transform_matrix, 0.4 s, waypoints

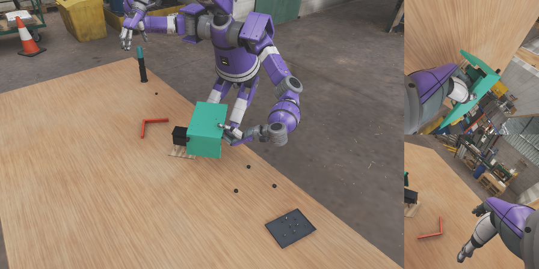R 471 -220 384, 0 0 -100, 100 0 0, 96, tips 15 -12 123, 21 106 124, 4 106 125, -13 107 122. L 571 281 188, 7 -93 35, -21 33 92, 0, tips 15 -42 124, 21 -53 124, 3 -51 126, -12 -47 120. Base. Camera 1291 673 845, -63 -42 -65, -55 84 0
right matrix: -0.004 1.000 0.001 0.471 1.000 0.004 0.003 -0.220 0.003 0.001 -1.000 0.384; gripper: 0.096; thumb: 0.015 -0.012 0.123; index: 0.021 0.106 0.124; middle: 0.004 0.106 0.125; ring: -0.013 0.107 0.122
left matrix: 0.975 -0.214 0.068 0.571 0.137 0.327 -0.935 0.281 0.177 0.920 0.348 0.188; gripper: 0.000; thumb: 0.015 -0.042 0.124; index: 0.021 -0.053 0.124; middle: 0.003 -0.051 0.126; ring: -0.012 -0.047 0.120
base: 0.000 0.000 0.000

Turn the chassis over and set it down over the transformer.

right matrix: -0.005 1.000 0.001 0.471 1.000 0.005 0.003 -0.220 0.003 0.001 -1.000 0.384
left matrix: 0.974 -0.216 0.064 0.569 0.135 0.335 -0.933 0.296 0.180 0.917 0.355 0.151; thumb: 0.017 -0.079 0.103; index: 0.019 -0.030 0.112; middle: 0.005 -0.037 0.117; ring: -0.012 -0.046 0.120
